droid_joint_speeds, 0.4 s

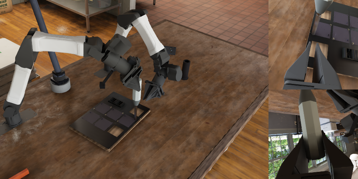R joints 42 24 71 33 85 -4, 456 68 201, 53 58 -61, -74 67 0, 34. L joints -2 24 114 28 31 106, 445 148 88, 16 -85 -50, -98 -18 -1, 12. Camera 1034 -653 883, -51 62 -60, 75 66 4

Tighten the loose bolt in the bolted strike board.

[0.00, 0.00, 0.00, 0.00, -0.01, -0.01, 0.68, 0.00, 0.00, 0.00, 0.00, 0.00, 0.00, 0.84]
